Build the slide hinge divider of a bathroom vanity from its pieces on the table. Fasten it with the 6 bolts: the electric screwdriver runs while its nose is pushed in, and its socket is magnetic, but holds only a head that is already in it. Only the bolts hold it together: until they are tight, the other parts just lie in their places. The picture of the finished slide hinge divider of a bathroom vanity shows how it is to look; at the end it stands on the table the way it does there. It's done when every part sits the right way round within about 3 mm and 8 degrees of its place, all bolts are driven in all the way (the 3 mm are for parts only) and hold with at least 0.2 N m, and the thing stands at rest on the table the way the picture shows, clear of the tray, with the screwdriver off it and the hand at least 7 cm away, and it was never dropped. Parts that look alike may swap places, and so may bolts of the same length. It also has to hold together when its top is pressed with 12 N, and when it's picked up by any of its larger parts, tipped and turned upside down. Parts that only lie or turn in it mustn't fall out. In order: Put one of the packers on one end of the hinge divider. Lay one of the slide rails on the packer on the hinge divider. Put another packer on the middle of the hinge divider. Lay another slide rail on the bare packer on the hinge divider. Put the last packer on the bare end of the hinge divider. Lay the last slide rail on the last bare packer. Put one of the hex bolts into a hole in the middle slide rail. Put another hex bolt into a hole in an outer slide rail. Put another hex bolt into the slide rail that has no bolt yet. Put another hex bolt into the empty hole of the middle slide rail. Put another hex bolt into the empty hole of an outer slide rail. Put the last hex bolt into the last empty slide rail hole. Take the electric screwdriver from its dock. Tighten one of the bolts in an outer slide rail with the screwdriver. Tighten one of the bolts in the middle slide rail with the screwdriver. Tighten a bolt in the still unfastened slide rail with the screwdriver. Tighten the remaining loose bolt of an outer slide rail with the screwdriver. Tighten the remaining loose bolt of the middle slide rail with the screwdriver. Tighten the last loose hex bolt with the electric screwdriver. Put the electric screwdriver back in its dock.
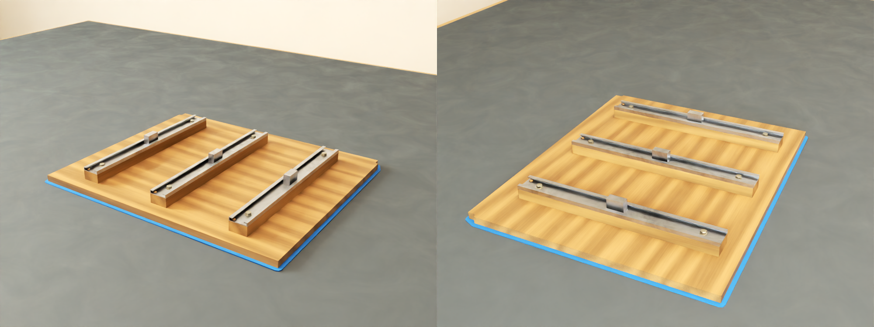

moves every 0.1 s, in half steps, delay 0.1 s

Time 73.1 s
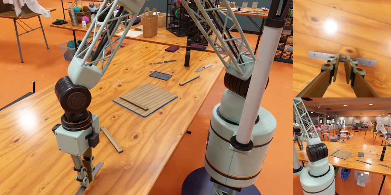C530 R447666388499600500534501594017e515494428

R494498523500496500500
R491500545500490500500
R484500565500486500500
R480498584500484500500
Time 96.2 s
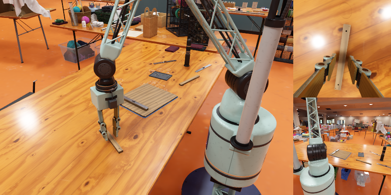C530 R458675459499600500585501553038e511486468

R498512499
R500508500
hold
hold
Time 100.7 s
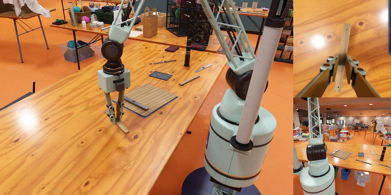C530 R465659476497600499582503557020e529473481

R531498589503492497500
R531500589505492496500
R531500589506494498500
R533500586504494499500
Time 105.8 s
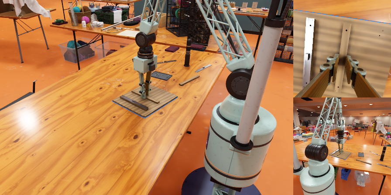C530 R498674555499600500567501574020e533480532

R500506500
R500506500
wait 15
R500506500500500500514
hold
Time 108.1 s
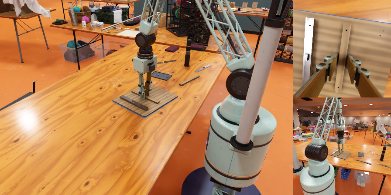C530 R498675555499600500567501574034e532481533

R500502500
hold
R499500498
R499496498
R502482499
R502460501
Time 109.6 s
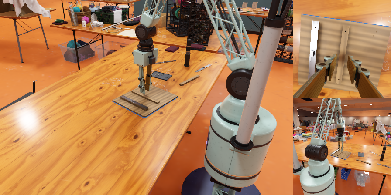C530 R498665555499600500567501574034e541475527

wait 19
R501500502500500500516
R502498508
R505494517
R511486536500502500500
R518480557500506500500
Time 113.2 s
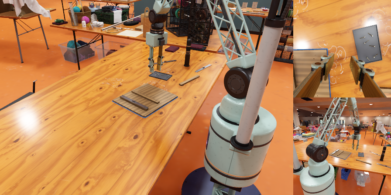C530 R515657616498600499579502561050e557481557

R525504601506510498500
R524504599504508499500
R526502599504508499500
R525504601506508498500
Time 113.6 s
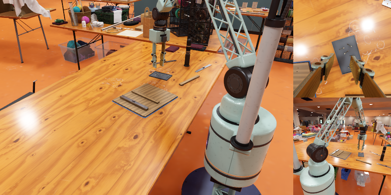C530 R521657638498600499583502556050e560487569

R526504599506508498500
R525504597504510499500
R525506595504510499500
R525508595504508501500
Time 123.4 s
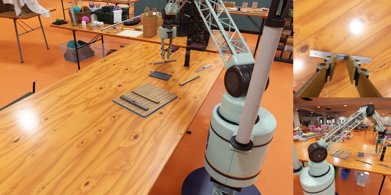C530 R540672707499600501593500537032e569527612

R498520499
R499512498
R498506499
R498504501
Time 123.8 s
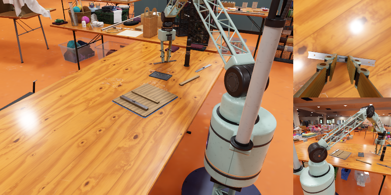C530 R539675707499600501593500537032e568528613

hold
R500500500500500500468
hold
hold
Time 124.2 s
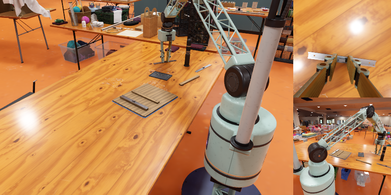C530 R539676707499600501593500537032e568528613

hold
hold
hold
hold
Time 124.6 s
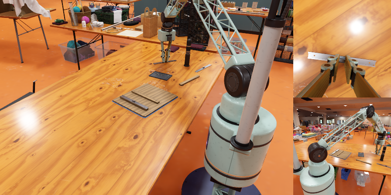C530 R539676707499600501593500537017e568528613

hold
R500498500
R501490502
R501480502
R500466500
R500460500
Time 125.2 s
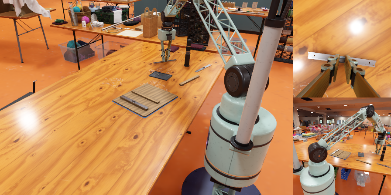C530 R539673707499600501593500537017e568526611

R499464498
R499478498
R500490500
hold
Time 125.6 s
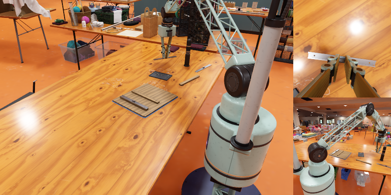C530 R539666707499600501593500537017e569524610

R500500500
hold
hold
hold
hold
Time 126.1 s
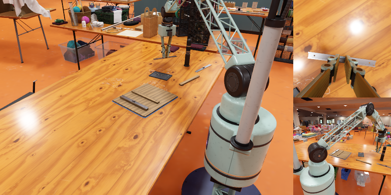C530 R539666707499600501593500537017e569524610

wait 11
R498498494500502500500
R498494486500504500500
R492484467500506500500
R484476442500510500500
R479470423499516498500
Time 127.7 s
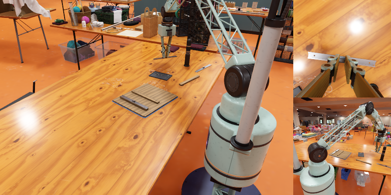C530 R538665704499600501594501535017e569520607

R475468411498518499500
R476474407496520499500
R477476405496520499500
R479482404496520499500
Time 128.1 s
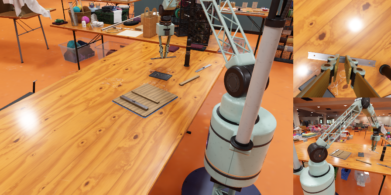C530 R532658682499600503598500520017e566503591

R480486406496520499500
R478490408494520500500
R474492410494520500500
R471494406496520499500
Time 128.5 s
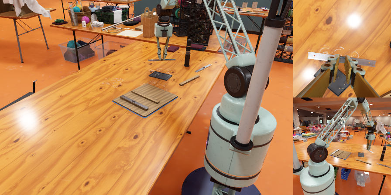C530 R527655662499600503600500504017e563493578

R470496402496520501500
R472496402496520501500
R472498402496520501500
R472498402496520499500
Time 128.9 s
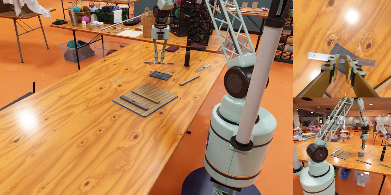C530 R521655643499600503600501491017e561487569

R475498399496522499500
R474498401494522502500
R469500407494520502500
R469502407494520500500
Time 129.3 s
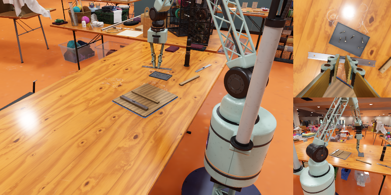C530 R515654619499600504596502473017e557479554

R473502404496520499500
R475504403496520501500
R476506401496520501500
R474510401496520501500
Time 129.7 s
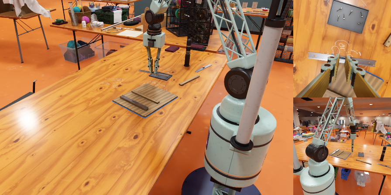C530 R508655597500600503591501458017e554475543

R473510399496520501500
R474516401494520502500
R475520403494520502500
R476526409496520501500
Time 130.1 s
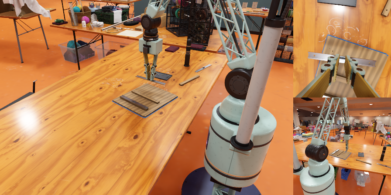C530 R503657578500600503584502446017e550473535

R481528416496518501500
R486526433496514501500
R490518455494510502500
R493510477
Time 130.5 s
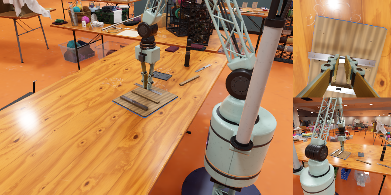C530 R499664559500600503575502434017e542474527

R498504492496502501500
hold
hold
hold
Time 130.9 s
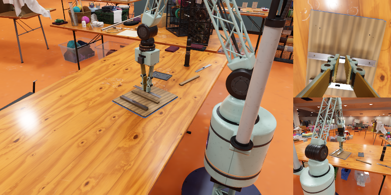C530 R498664557500600501574501433017e542474528

hold
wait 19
R498500501
R495506497
R494514494
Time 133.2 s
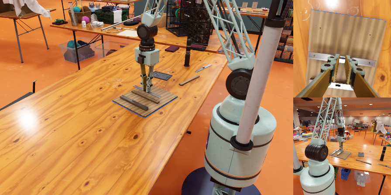C530 R498665557500600501574501433017e541475528

R491520492
R491520490
R494516494
R499512498
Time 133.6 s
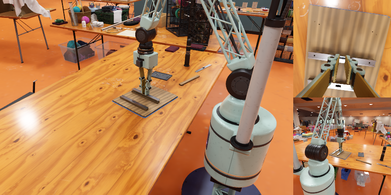C530 R496669555500600501574501433017e538477529

R500510500
R500508500
R500506500
R500506500
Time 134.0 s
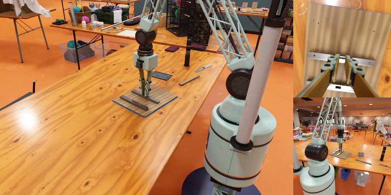C530 R496671555500600501574501433017e536478530

R500506500
hold
hold
hold
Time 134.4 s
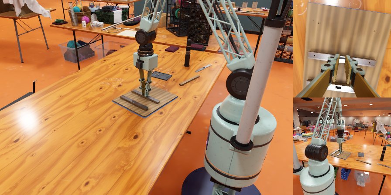C530 R496671555500600501574501433017e536478530

hold
hold
hold
hold
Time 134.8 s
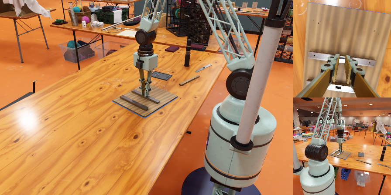C530 R496671555500600501574501433017e536478530

hold
hold
hold
hold
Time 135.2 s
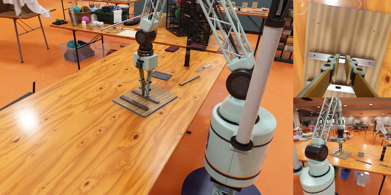C530 R496671555500600501574501433017e536478530

hold
hold
hold
hold
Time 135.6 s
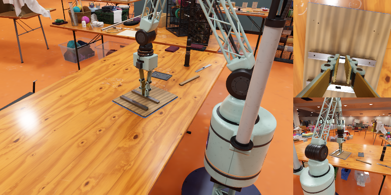C530 R496671555500600501574501433017e536478530

R500508500500500500517
R500506500
hold
hold
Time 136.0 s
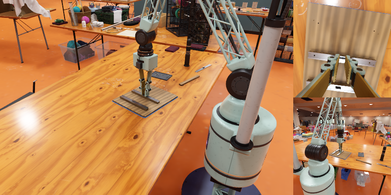C530 R496671555500600501574501433024e536478530

hold
hold
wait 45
R500502500
R500500500
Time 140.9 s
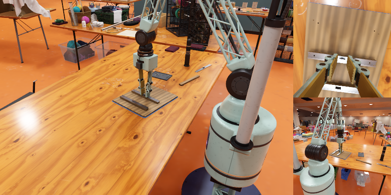C530 R496671555500600501574501433033e535478530

R500496500
R500488500
R500466500
R502452499
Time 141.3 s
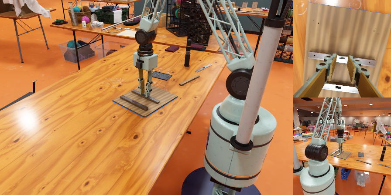C530 R496669555500600501574501433034e538476528

R504456499
R501472502
R500486500
hold
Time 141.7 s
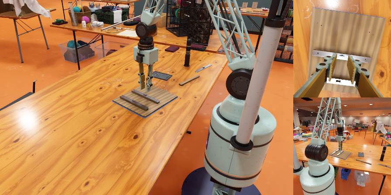C530 R497661555500600502574501433034e543473525

hold
hold
hold
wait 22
R504498505500500500516
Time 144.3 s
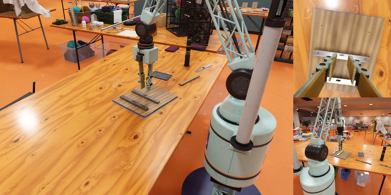C530 R497661555500600501574501433034e544473525

R512494511
R525488522
R542480535
R560478546500502500500
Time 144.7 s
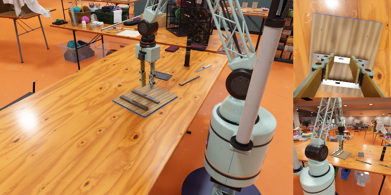C530 R500659558500600501574501433050e546472526

R577480554
R585486558
R584494564501502498500
R579500568
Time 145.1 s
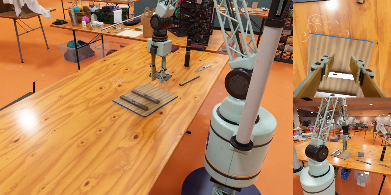C530 R517655571498600500574502432050e559468530

R580502570503502495500
R580502570503504495500
R582504569
R583506565
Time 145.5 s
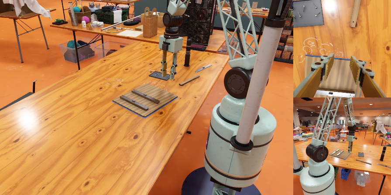C530 R537655588498600500572501431050e571469541

R581508561505502494500
R581510561
R583512560503502495500
R583516560
